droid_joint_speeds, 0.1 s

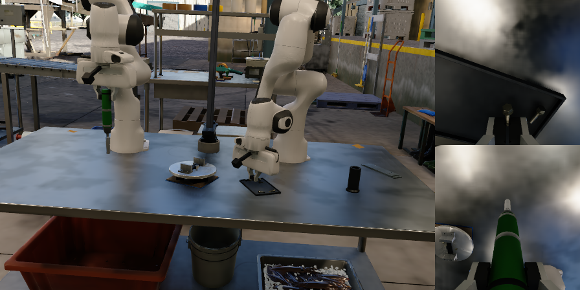R joints 64 -16 -53 131 -15 60 34, 542 -293 1078, 0 0 -100, -26 -96 1, 30. L joints 4 20 12 155 -35 4 -175, 412 200 789, 3 -3 -100, -70 -71 0, 3. Camera 1883 149 1309, -96 -6 -27, -7 100 4

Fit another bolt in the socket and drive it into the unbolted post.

[0.00, 0.00, 0.00, 0.00, 0.00, 0.00, 0.00, 1.00, -1.03, -0.15, 1.14, 0.00, 1.15, 0.16, 0.08, 1.00]
